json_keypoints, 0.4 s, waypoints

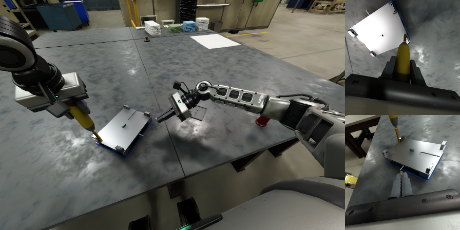R 443 -77 84, 0 88 -47, 100 0 0, 2. L 443 165 200, 29 6 -96, -18 98 1, 34. Base. Head -18 47. Camera 115 -25 457, 65 -21 -73, -31 -95 0
{"right": {"points": [443.0, -182.9, 141.3, 431.9, -77.2, 84.4, 453.7, -77.1, 84.5]}, "left": {"points": [408.9, 157.8, 314.9, 438.6, 191.3, 200.4, 448.4, 138.6, 200.1]}, "base": [0.0, 0.0, 0.000], "head": [-0.317, 0.818]}

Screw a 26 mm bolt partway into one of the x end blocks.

{"right": {"points": [444.5, -182.0, 142.4, 433.1, -77.2, 84.3, 453.1, -77.0, 84.2]}, "left": {"points": [409.0, 158.1, 320.6, 441.7, 174.8, 205.9, 445.3, 155.1, 205.8]}, "head": [-0.316, 0.818]}
